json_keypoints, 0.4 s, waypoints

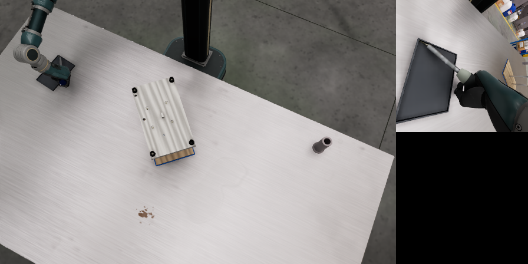R 582 -310 14, 45 4 -89, -71 62 -33, 0, tips 35 65 102, 20 39 66, 6 37 66, -9 34 62, -22 33 57. Base. Camera 885 477 1310, -28 -13 -95, -44 90 1
{"arm": {"points": [528.6, -314.9, 121.4, 589.3, -316.1, 17.4, 575.1, -303.6, 10.9], "thumb": [34.9, 64.7, 101.9], "index": [20.2, 39.2, 66.1], "middle": [5.6, 37.4, 66.1], "ring": [-9.3, 33.5, 61.9], "little": [-22.0, 32.9, 57.5]}, "base": [0.0, 0.0, 0.000]}

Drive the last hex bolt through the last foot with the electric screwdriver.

{"arm": {"points": [532.0, -320.1, 122.3, 586.7, -312.9, 15.3, 571.5, -300.8, 10.2], "thumb": [34.5, 65.4, 101.4], "index": [20.2, 44.2, 57.1], "middle": [5.1, 45.4, 61.2], "ring": [-10.7, 42.5, 55.9], "little": [-21.3, 39.1, 48.8]}}
